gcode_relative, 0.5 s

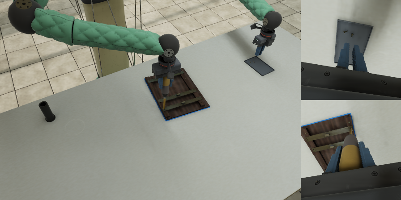R 802 -56 197, 0 0 -100, -14 -99 0, 35. L 742 601 77, 0 0 -100, 3 100 0, 9. Base. Camera 1433 -460 966, -58 30 -76, 47 88 -1

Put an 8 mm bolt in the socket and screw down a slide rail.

T1 G91 G1 X0.1 Y-0.7 Z-3.5 A0.0 B0.0 C0.0 S25.3
T2 G91 G1 X0.0 Y0.0 Z0.0 A0.0 B0.0 C0.0 S9.7
